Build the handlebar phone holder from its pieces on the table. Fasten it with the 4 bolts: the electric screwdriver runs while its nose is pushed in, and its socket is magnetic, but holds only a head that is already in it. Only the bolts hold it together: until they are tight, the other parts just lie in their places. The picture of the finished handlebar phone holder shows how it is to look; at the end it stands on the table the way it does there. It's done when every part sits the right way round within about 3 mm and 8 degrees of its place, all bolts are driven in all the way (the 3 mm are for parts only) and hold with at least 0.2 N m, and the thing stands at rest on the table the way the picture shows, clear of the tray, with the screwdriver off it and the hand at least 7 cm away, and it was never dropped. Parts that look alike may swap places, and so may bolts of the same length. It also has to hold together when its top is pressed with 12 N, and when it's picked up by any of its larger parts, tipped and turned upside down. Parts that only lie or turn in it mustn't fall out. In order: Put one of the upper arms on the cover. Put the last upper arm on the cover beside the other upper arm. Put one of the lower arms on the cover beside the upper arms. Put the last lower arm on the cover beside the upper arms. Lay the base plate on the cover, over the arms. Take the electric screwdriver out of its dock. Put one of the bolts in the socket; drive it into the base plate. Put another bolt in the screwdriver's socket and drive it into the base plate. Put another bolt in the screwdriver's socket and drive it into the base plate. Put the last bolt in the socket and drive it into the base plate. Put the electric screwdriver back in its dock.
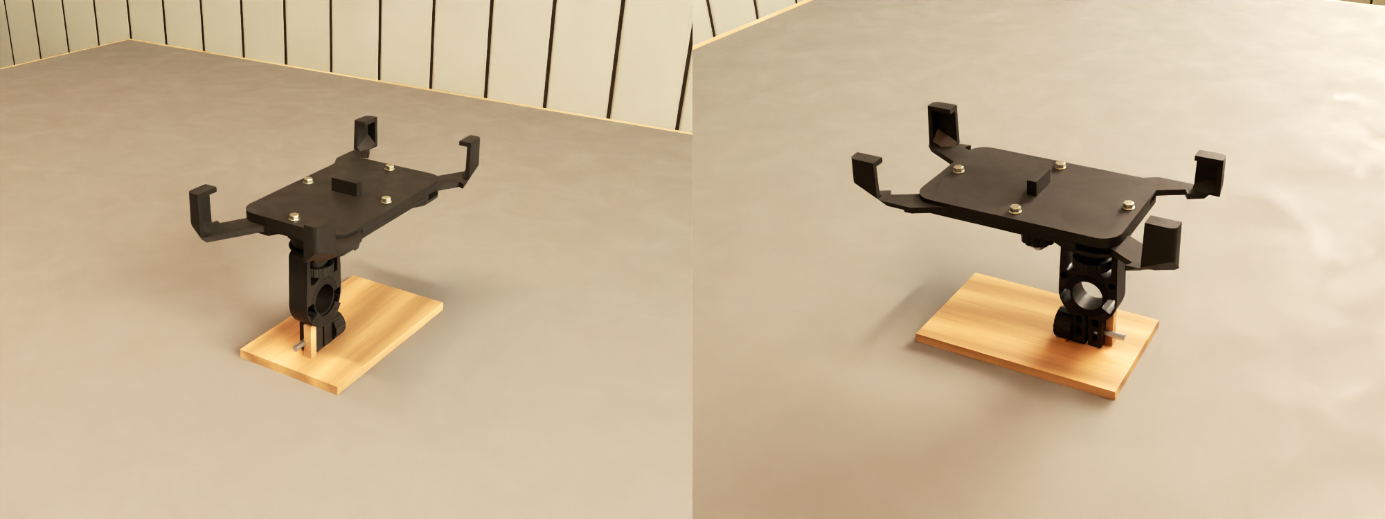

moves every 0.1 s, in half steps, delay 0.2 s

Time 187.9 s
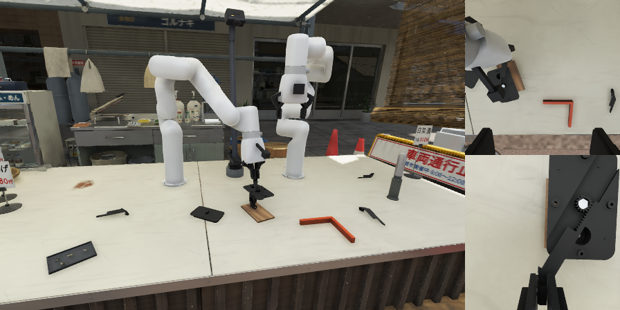C517 R521592480512597479412500452009e428481518 L553530473500600500598500519089e596483569

hold
R500502500
hold
hold
hold
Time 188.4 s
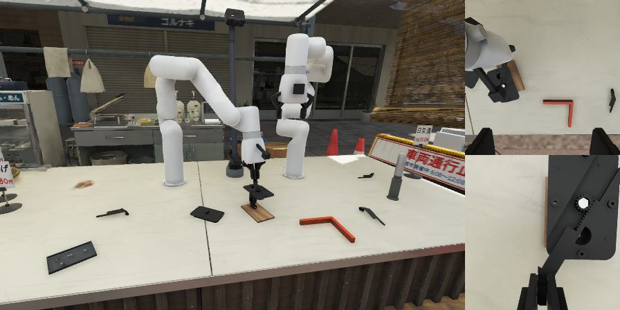C517 R522593480511597480412500452009e429481519 L553530473500600500598500519089e596483569

hold
hold
hold
hold
hold
hold
R500500500
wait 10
R500500500502500501500
R498498499
hold
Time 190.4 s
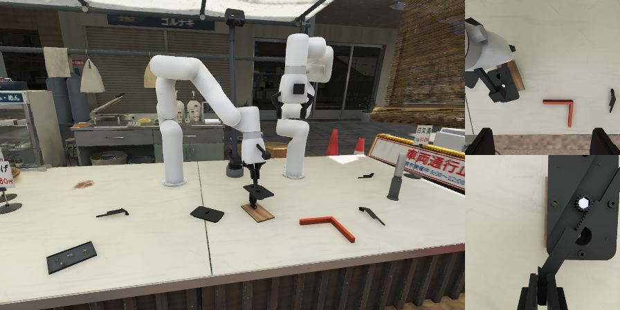C517 R522593480510597480412500452009e429481519 L553530473500600500598500519089e596483569

R498500499502498501500
hold
R500500500502500501500
hold
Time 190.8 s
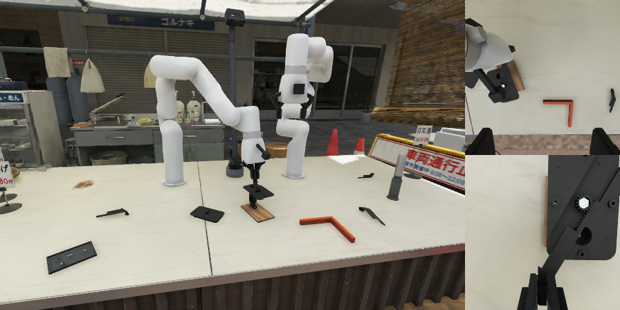C517 R521593479510598481413500451009e429481519 L553530473500600500598500519089e596483569

R500502500
R500502500502502501500
R502502501
hold
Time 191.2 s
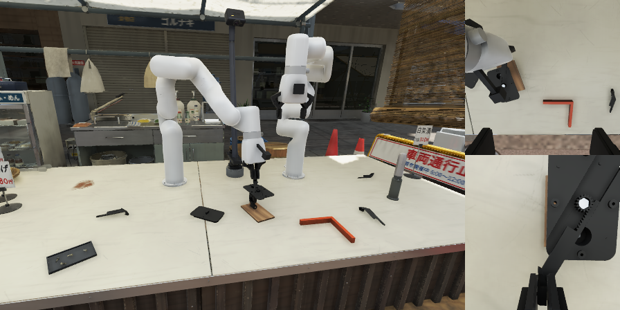C517 R522593479510598482412500452009e429481519 L553530473500600500598500519089e596483569

R500502500
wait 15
R500500500500500500515
R500500500500500500512
hold
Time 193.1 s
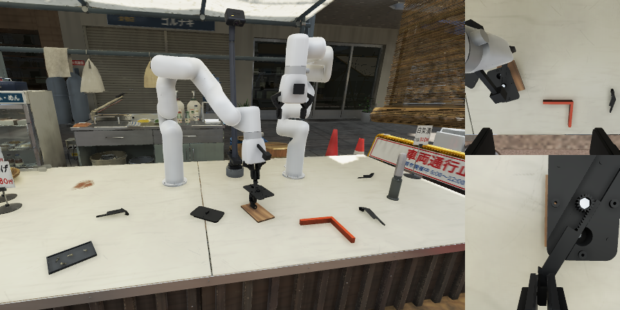C517 R522593479510598482412500452009e430482519 L553530473500600500598500519089e596483569

hold
hold
R500500500
hold
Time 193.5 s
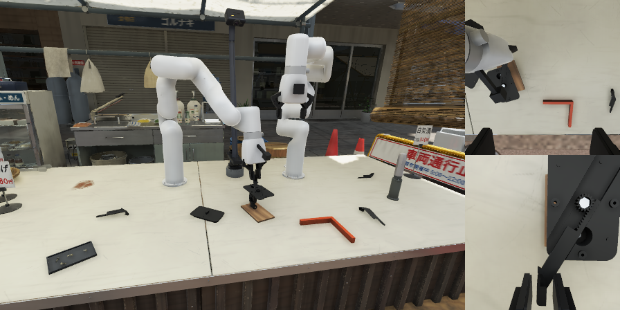C517 R522593479510598482412500452021e430482519 L553530473500600500598500519089e596483569

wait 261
R500498500
R500492500
R501484498
R499472497
R492464499501504498507
R479458494503510497500e446502474
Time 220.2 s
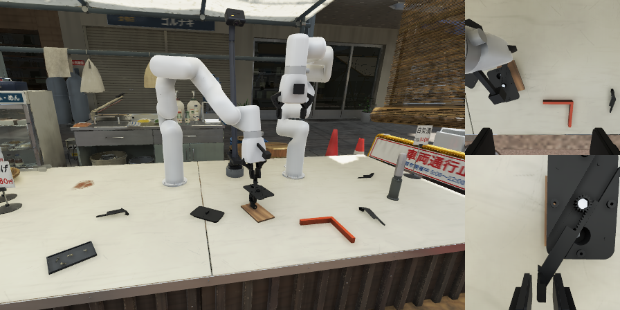C517 R522591479510598482412500452021e427481518 L553530473500600500598500519089e596483569

R459464488507516498500
R441472481512524496500
R423482478515532495500
R410490473515538495500e404524488
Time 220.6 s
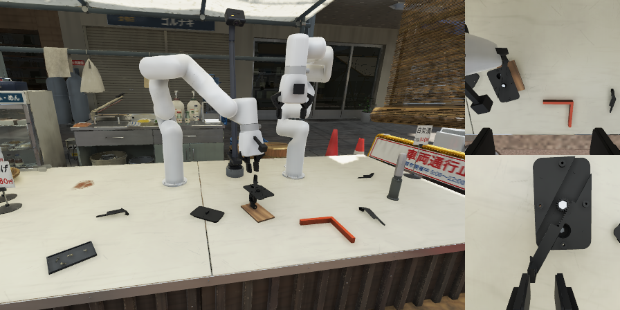C517 R516583478510598485408504460028e413483513 L553530473500600500598500519089e596483569

R404496475517538496500
R401498472517542496500
R401498472518542498500e418532522
R405498473517540500500
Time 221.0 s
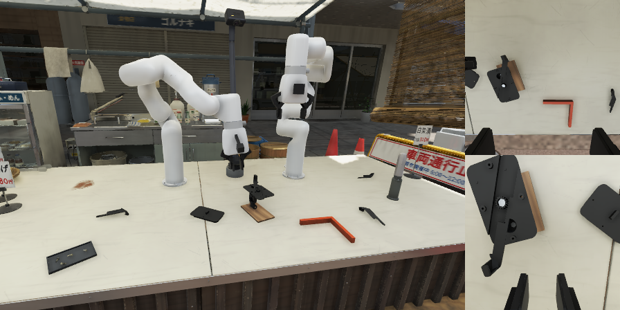C517 R497581472512599493401511487028e392488513 L553530473500600500598500519089e596483569

R401498472518540498500
R401498474519540501500e446532543
R401498474519542501500
R404500471518540503500
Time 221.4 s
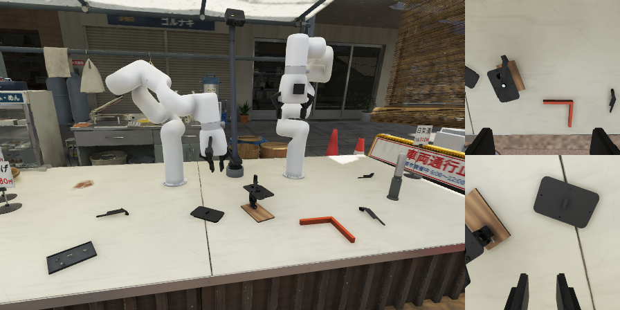C517 R476580466514599502403513518028e378496521 L553530473500600500598500519089e596483569

R404504471518540503500e485512537
R407508470517540505500
R405512469519540505500e503498525
R405518473519540505500
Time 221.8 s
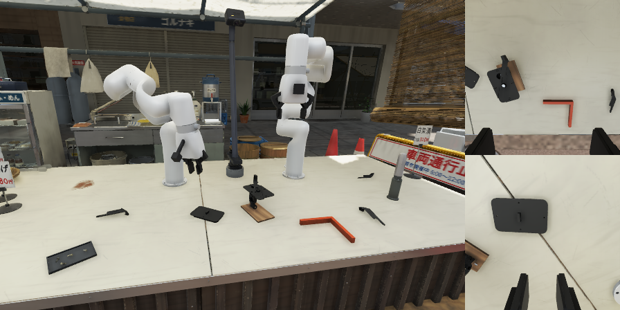C517 R456580460515598511412508547028e374499530 L553530473500600500598500519089e596483569

R402522470519540507500e515488510
R405524473519538507500
R405524473519538507500
R403524473518538509500e526478482
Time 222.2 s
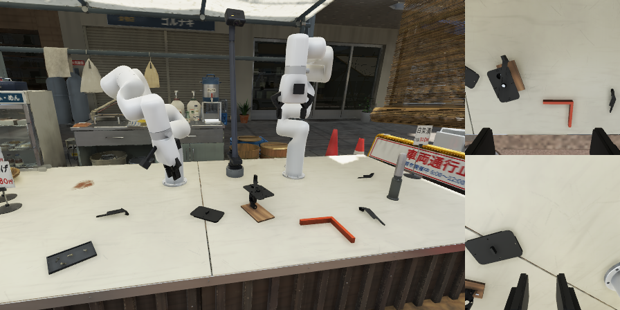C517 R436584454515597520429497571028e377497532 L553530473500600500598500519089e596483569

R408524472517536511500
R404524471517536511500e531480460
R405524473519538512500
R405522473519538512500e519490447
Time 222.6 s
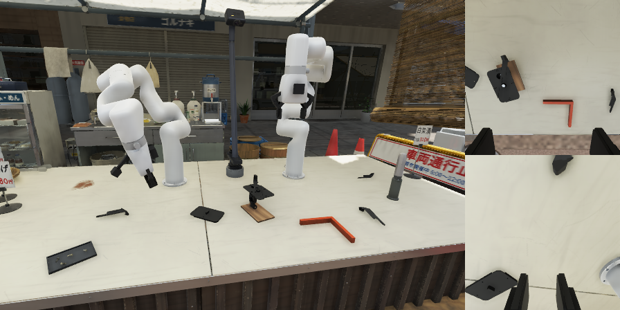C517 R416589448516595528452482586028e383492527 L553530473500600500598500519089e596483569

R416520473517532511500
R423520478513528510500
R444516484510520508500
R459512488508516507500
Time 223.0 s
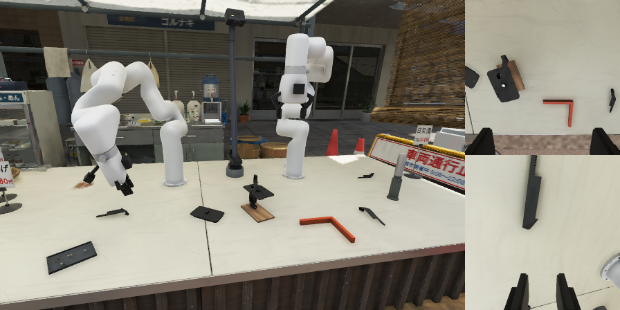C517 R396594443518591537477468592028e385492516 L553530473500600500598500519089e596483569

R477506493504508506500
R491502496501504503500
hold
hold
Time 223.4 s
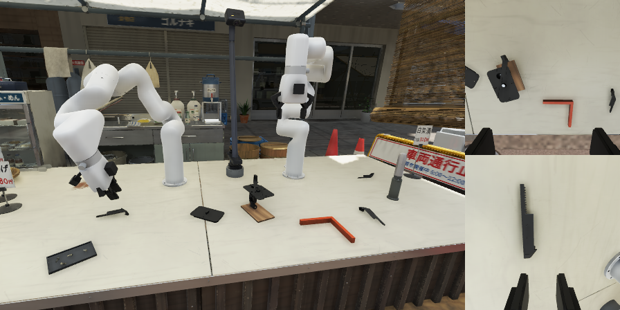C517 R389596441518590539488462592028e383494513 L553530473500600500598500519089e596483569

hold
hold
hold
hold
hold
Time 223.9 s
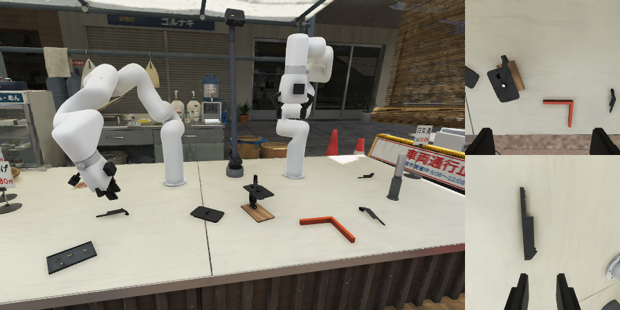C517 R389596441518590539488463592028e383494513 L553530473500600500598500519089e596483569

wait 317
R500504500
R496510499
R492518499
R487526499
R485536500500498500500
R483542500
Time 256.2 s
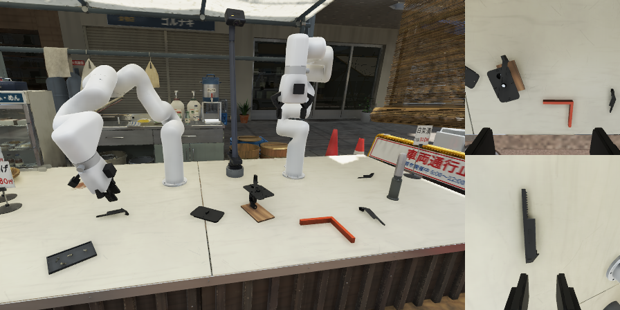C517 R388599441518590539488463592028e381496512 L553530473500600500598500519089e596483569

R480544501
R482544502
R490540505
R494534504
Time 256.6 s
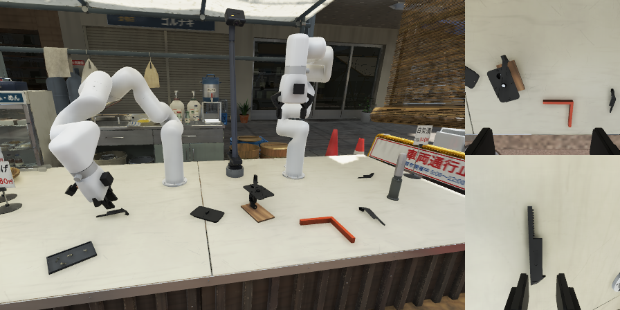C517 R384608441518590540487462592028e376500509 L553530473500600500598500519089e596483569

R498526506
R502522507
R502514505
R503508503
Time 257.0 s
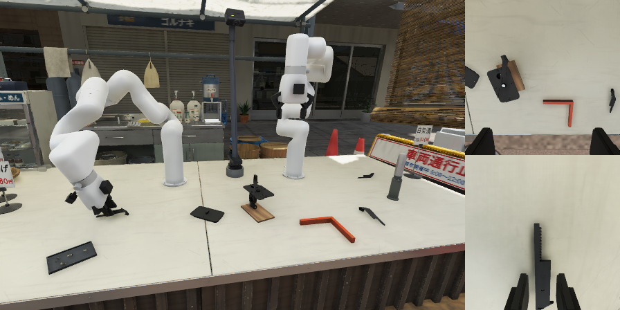C517 R383615442518590540487462592028e374502508 L553530473500600500598500519089e596483569

R499504502
R499502502
hold
R500500500502500501472
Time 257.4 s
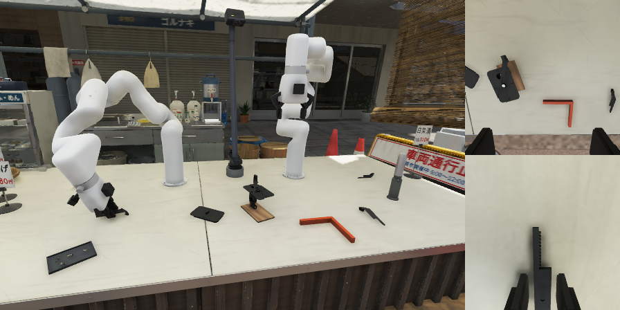C517 R383616442518590539487463592028e373502508 L553530473500600500598500519089e596483569

hold
hold
hold
R500500500
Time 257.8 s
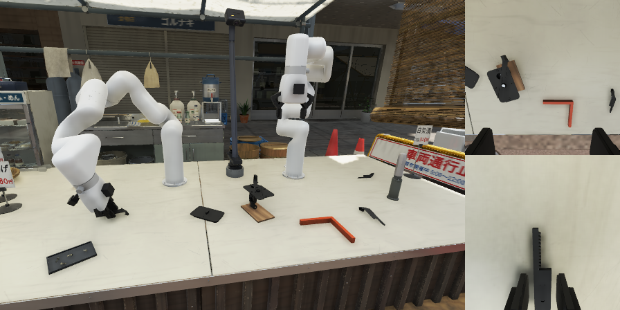C517 R383616443517590540487462592023e373503508 L553530473500600500598500519089e596483569

hold
hold
hold
hold
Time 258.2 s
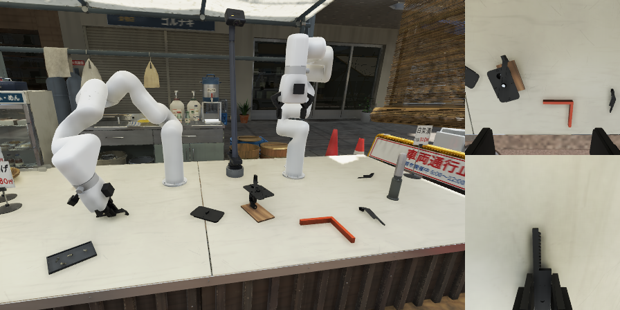C517 R383616442517590540487462592016e373503508 L553530473500600500598500519089e596483569

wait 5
R500498500
R500494500
R500486500
R500474500
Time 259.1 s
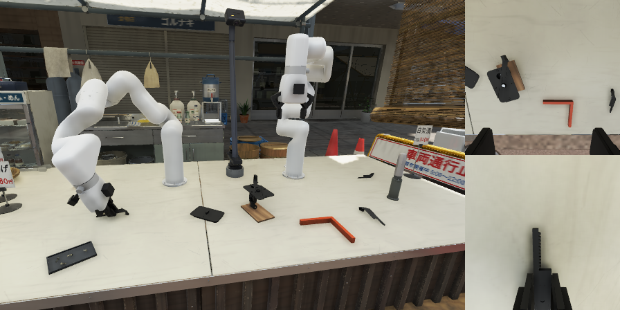C517 R383616443517590540487462592016e374502508 L553530473500600500598500519089e596483569

R500462500
R500456500
R500458500
R500468500
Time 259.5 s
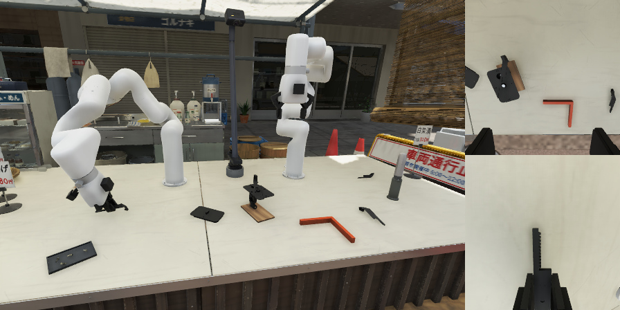C517 R383609443517590540487462592016e377499510 L553530473500600500598500519089e596483569

R500480500
R500490500
hold
hold
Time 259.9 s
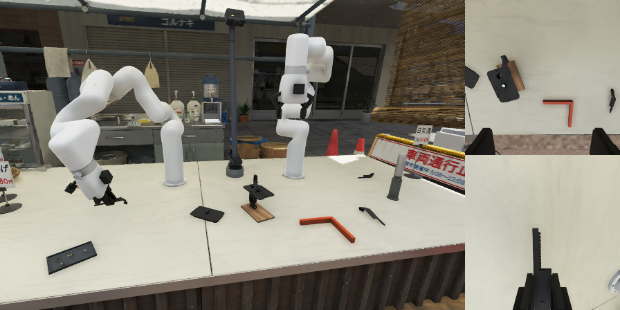C517 R383604443517590540488462592016e379497512 L553530473500600500598500519089e596483569

hold
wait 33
R506496500501500498500
R517492500503500497500
R532484500509500495500
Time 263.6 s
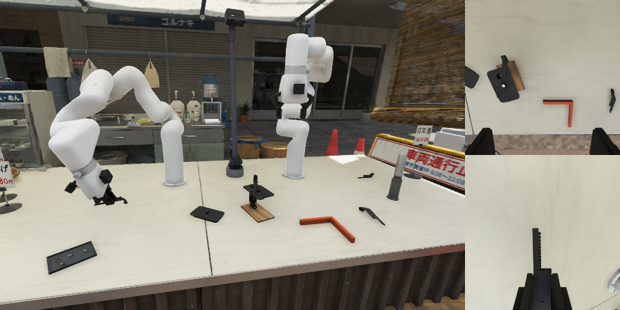C517 R384604443518590540487462591016e379497512 L553530473500600500598500519089e596483569

R548476499514502491500
R566468500520502487500
R580460499526504484500
R588456500527502485500
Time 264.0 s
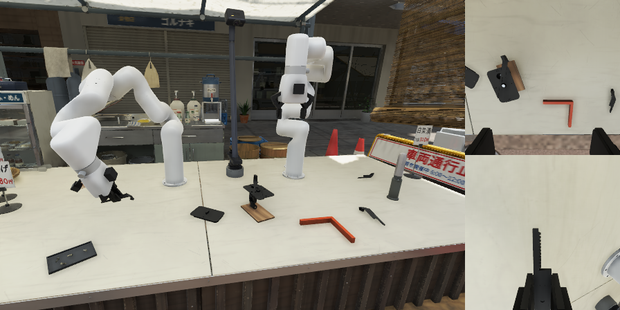C517 R393599443524585548486454588016e378498508 L553530473500600500598500519089e596483569

R588456500528504483500
R592454500529504481500
R591452499529504481500
R591454497528502483500
